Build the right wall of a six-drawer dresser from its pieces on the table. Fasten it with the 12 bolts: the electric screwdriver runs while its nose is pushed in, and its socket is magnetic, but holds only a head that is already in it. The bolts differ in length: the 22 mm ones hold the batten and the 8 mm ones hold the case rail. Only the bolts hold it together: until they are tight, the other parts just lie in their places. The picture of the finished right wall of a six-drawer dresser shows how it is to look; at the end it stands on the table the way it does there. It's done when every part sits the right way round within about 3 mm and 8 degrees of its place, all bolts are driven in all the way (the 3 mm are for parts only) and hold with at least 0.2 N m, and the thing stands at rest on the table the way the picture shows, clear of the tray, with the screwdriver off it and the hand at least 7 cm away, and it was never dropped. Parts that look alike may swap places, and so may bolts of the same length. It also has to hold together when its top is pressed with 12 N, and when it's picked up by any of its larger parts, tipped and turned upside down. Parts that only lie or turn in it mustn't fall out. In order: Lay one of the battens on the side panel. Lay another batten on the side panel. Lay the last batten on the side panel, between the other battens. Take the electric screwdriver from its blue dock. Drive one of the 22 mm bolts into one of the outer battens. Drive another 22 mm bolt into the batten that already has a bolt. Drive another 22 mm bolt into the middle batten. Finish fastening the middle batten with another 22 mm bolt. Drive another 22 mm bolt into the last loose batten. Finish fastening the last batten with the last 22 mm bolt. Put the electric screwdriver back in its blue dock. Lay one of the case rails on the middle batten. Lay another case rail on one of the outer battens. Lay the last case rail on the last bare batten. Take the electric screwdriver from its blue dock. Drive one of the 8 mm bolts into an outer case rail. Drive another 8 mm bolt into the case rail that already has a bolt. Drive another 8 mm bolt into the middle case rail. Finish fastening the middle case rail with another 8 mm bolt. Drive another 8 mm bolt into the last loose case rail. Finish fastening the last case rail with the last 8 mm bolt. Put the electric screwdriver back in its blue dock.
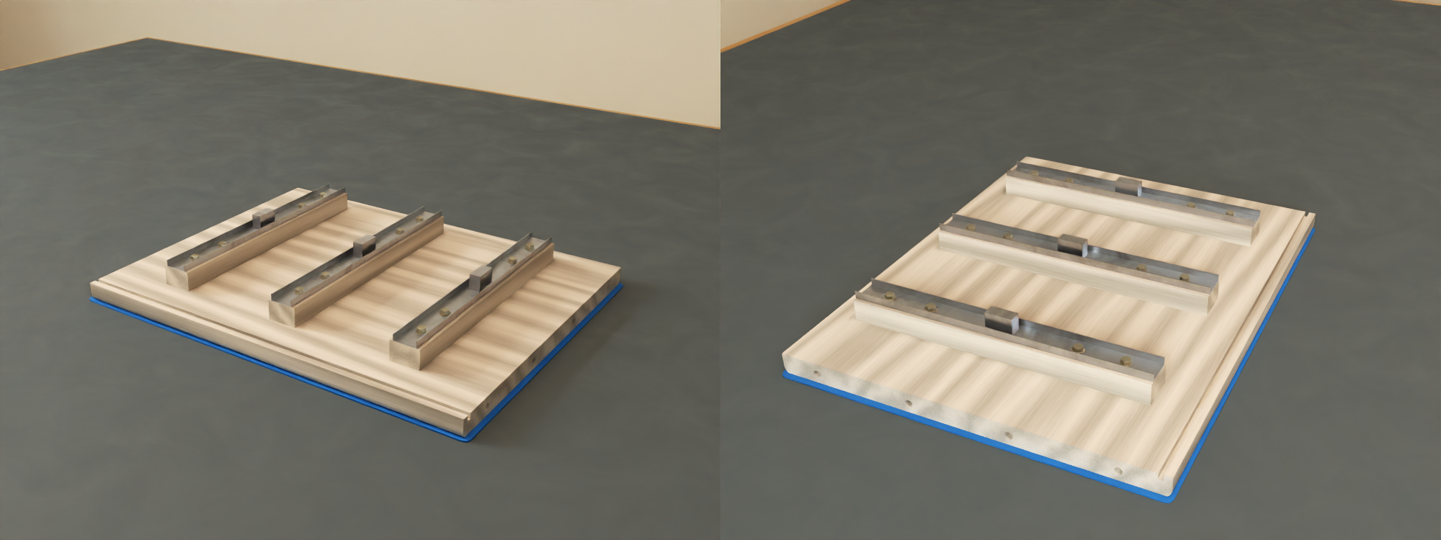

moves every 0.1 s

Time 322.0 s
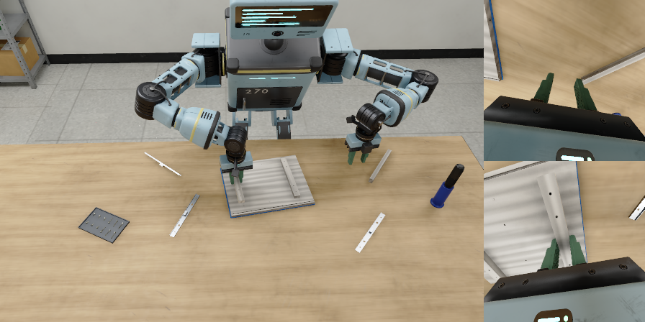C547 R497769474500600500402500480021e427689496 L609753488500600498598500519041e668703538

R512511502499501500500
R508508501
R503506501
R501505500
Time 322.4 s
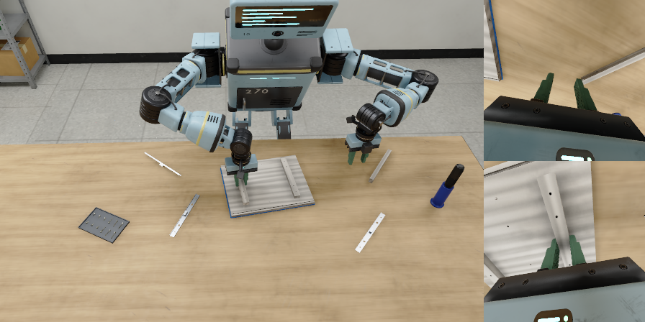C547 R501772475500600499402500481021e430691494 L609753488500600498598500519041e668703538

R500505500
R500504500
hold
R500501500
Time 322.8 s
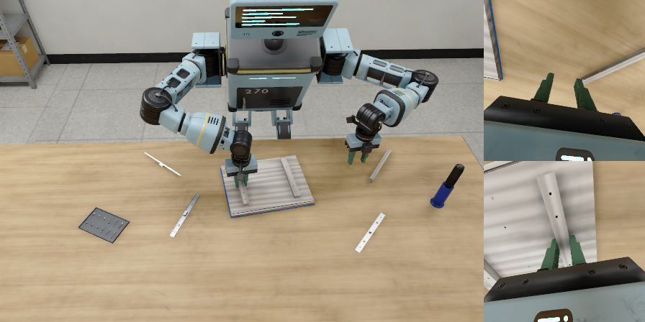C547 R501774475500600499402500481021e430692494 L609753488500600498598500519041e668703538

hold
hold
R500500500
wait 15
R499499500
R499500500
R500501500
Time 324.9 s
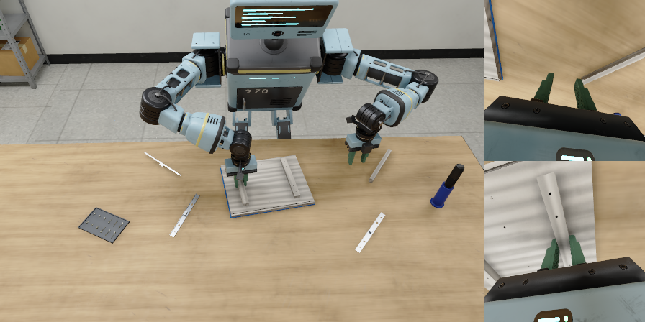C547 R500774475500600499402500481021e430692494 L609753488500600498598500519041e668703538

R500501501
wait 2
R500501500
R500500499
hold
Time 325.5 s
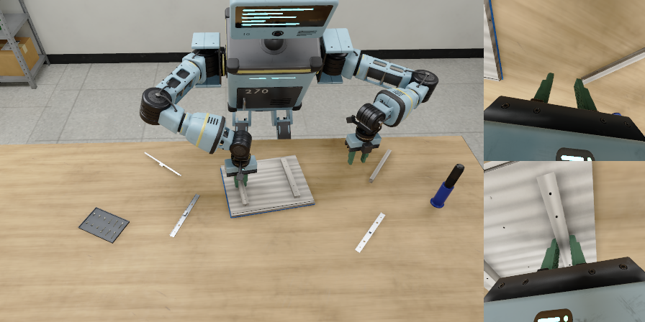C547 R500774475500600499402500481021e430692494 L609753488500600498598500519041e668703538

R499500499
hold
R498500500
R498500501
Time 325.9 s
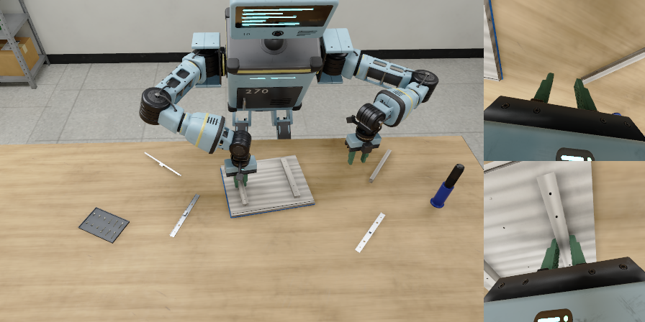C547 R500774475501600499402500481021e430693494 L609753488500600498598500519041e668703538

hold
R499501502500499501500
hold
R499501501
hold
R499501501
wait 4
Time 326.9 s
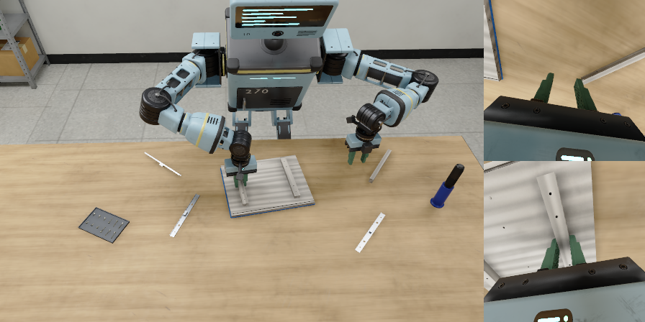C547 R500774475500600499402500481021e430692494 L609753488500600498598500519041e668703538

hold
hold
hold
R499501501500500500500
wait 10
R499502501500500501520
hold
hold
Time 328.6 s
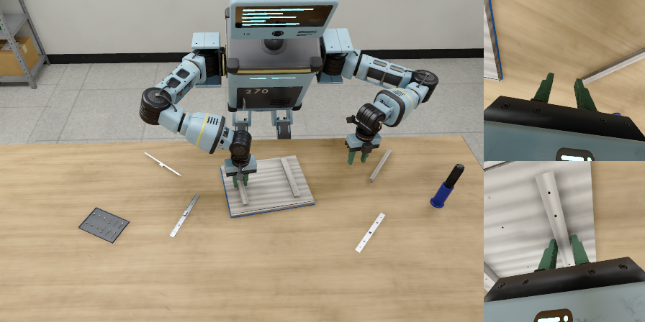C547 R500774475500600499402500482035e430693494 L609753488500600498598500519041e668703538

R500500500
R500499500e501496500
R500492500
R500484500
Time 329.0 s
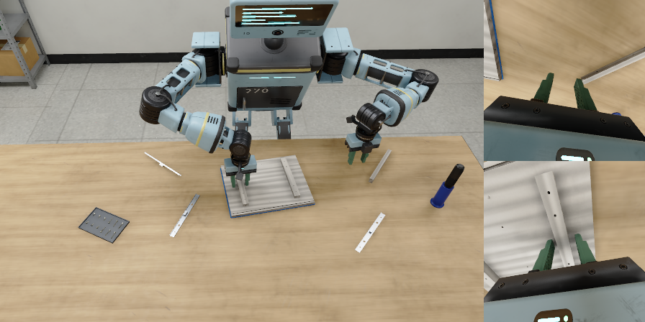C547 R500773475500600499402499481041e430691494 L609753487500600498598500519041e668702538

R500477501
R500473501
R501476500
R500484500
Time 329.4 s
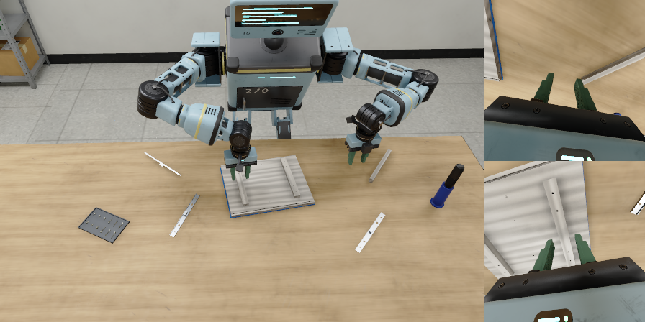C547 R500763475500600499402499482041e429686495 L609753488500600498598500519041e668703538

R500492500
R500497500
R500500500
hold
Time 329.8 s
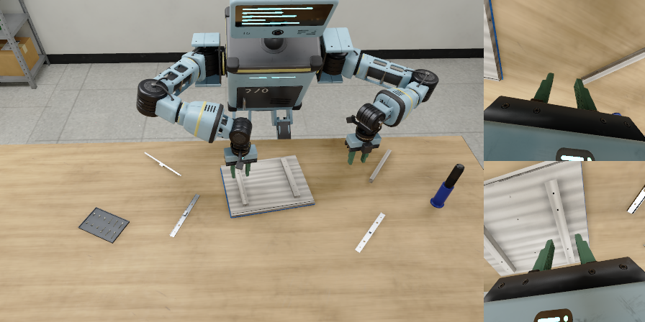C547 R500761475500600499402499481041e428685496 L609753488500600498598500519041e668703538

hold
hold
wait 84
L501500500500499500503
L508498500500491500500
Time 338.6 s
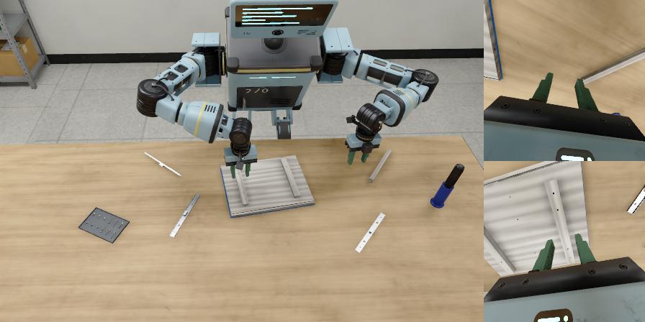C547 R500761475500600499402499481041e428685496 L610753488500600498598500521044e668703538

L517496500500479500500
L527494500500467501500
L533494499500458501500
L537495499500453500500
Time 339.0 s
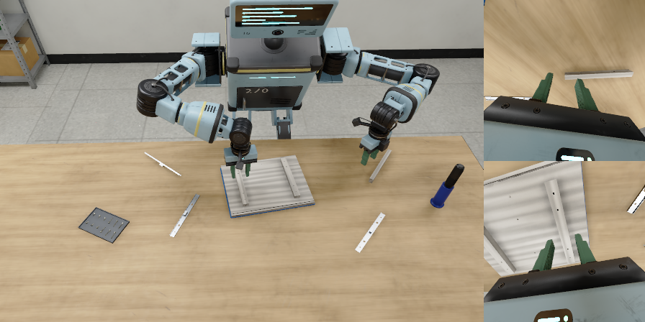C547 R500761475500600499402499481041e428685496 L622751488500600499574501568044e671701545

L538498500500453500500
L538502501500453500500
L538505502500453500500
L538508501500452500500
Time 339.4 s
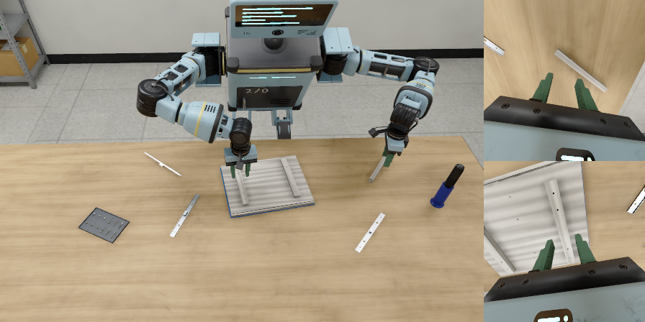C547 R500761475500600499402499481041e428685496 L638752488501600499512501599044e674700555

L537511501500453500500
L537515500500452500500
L536518500500452500500
L534519500499456500500
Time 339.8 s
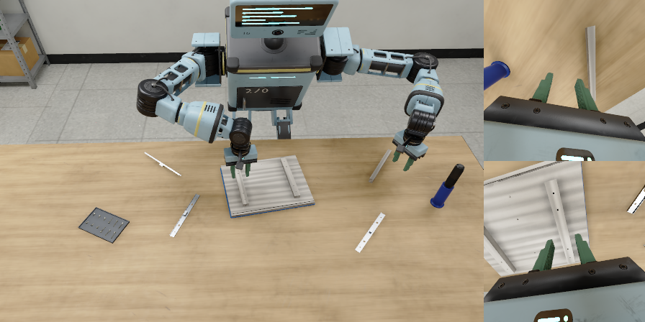C547 R500761475500600499402499481041e428685496 L653759488501600500444500583044e675700562

L531518501499462500500
L521518501500473500500
L511517501500486500500
L504511500500495500500
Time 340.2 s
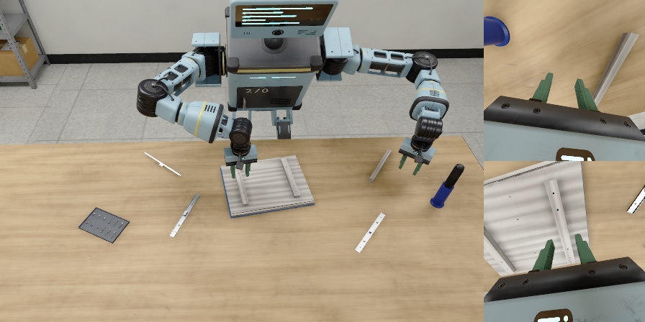C547 R500761475500600499402499481041e428685496 L661766489500600500419500559044e675700564

L502504500
hold
hold
hold
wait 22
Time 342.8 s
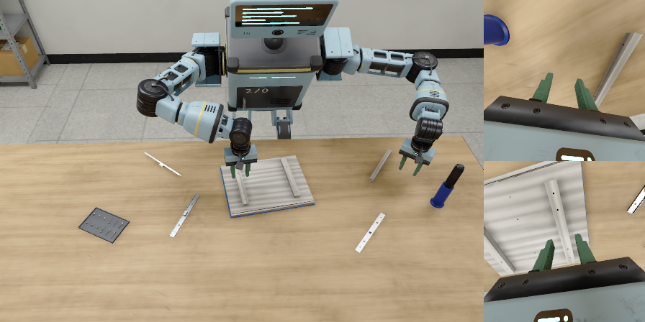C547 R500761475500600499402499481041e428685496 L661767489501600500419501559044e675700564

L496500501500500500490
L486501504
L477502507
L472504508
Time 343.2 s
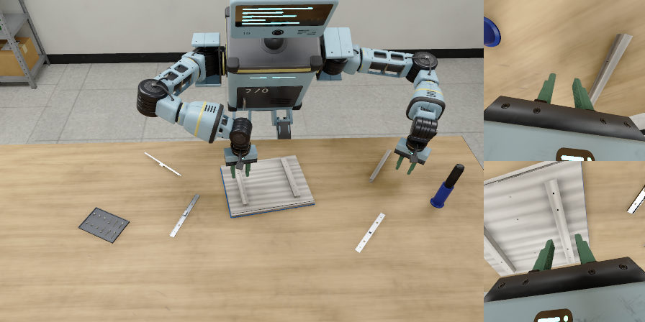C547 R500761475500600499402499481041e428685496 L656767490501600500419501559034e675700564

L470505509
L468505510
L470504510
L473504510e500499497
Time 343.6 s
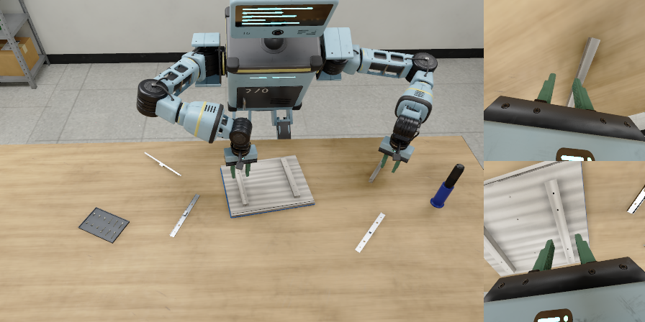C547 R500761475500600499402499481041e428685496 L643769494501600500419501559034e675701563

L479506509
L487508506
L493511503
L498512500
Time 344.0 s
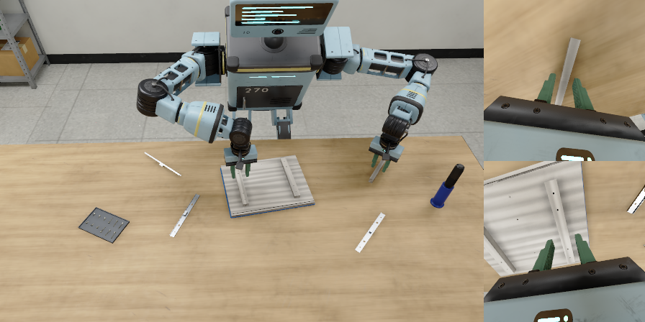C547 R500761475500600499402499481041e429685496 L636772497501600500419501559034e675702562

L500510499
L501505500
L500501500
L500500500
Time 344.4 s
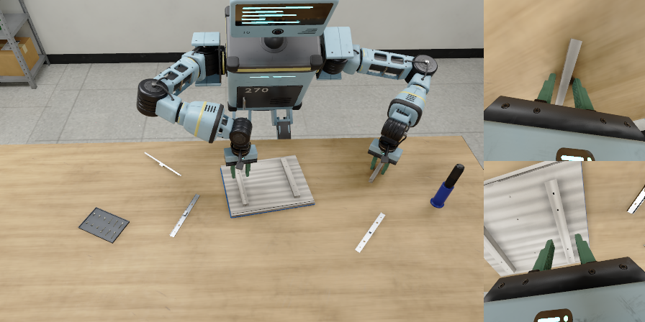C547 R500761475500600499402499481041e429685496 L637775497501600500419501559034e675702561

L500500500500500500466
hold
hold
hold
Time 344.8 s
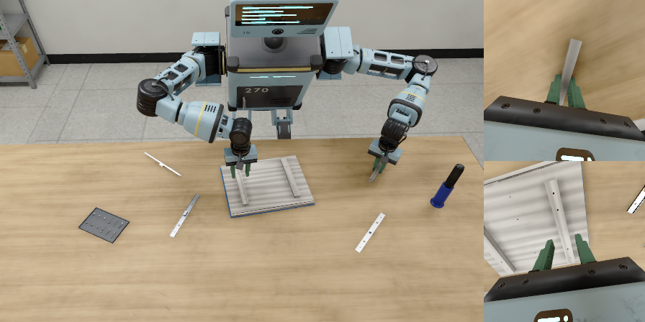C547 R500761475500600499402499481041e429685496 L637775497501600500419501559014e675702561

hold
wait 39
R500500500500500499504
R505494500501501494500 L499492500
R513484501501503485500 L499480500500501500500
